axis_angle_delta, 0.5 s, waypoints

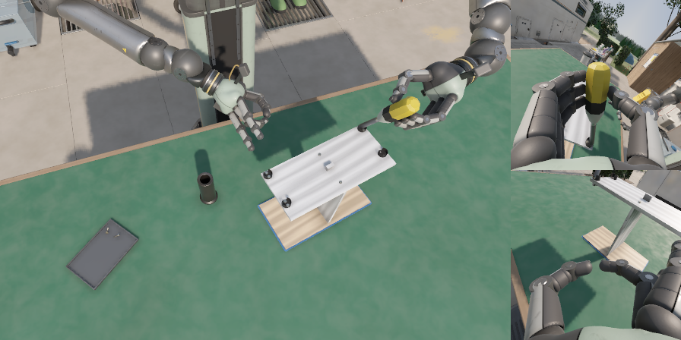R 359 -9 915, 61 68 -41, 79 -54 28, 9, tips 0 -14 129, 23 102 129, 0 12 131, -23 100 131. L 543 192 1094, 26 -97 -3, -87 -24 44, 27, tips 0 24 145, 23 -21 146, 0 -20 146, -23 -20 147. Base. Camera 863 -233 1634, -46 18 -87, 33 94 2

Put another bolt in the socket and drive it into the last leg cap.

right position: -3.5 -11.4 -1.4; rotation: -0.82 0.14 0.55 21.5; gripper: 0.9; thumb: 0.0 0.0 0.0; index: 0.0 0.0 0.0; middle: 0.0 0.0 0.0; ring: 0.0 0.3 -0.3
left position: -1.9 -3.2 2.5; rotation: 0.18 -0.98 -0.07 7.2; gripper: 1.1; thumb: 0.0 -2.5 -1.0; index: 0.0 1.3 -0.4; middle: 0.0 1.3 -0.4; ring: 0.0 1.5 -0.5
